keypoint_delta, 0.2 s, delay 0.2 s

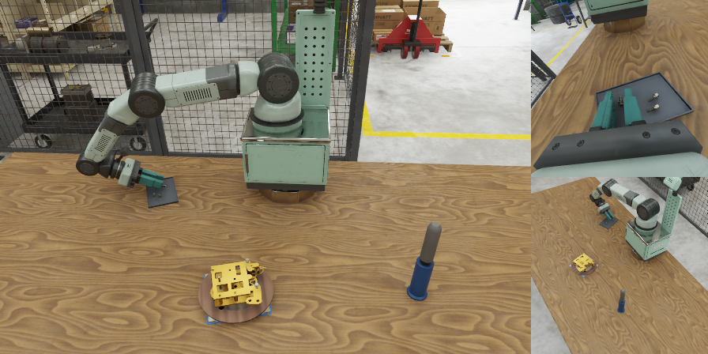R -384 780 1116, 89 45 9, 11 0 -99, 20. Camera 806, -2 57 82, 100 3 0

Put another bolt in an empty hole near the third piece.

R500504500500500500500500500
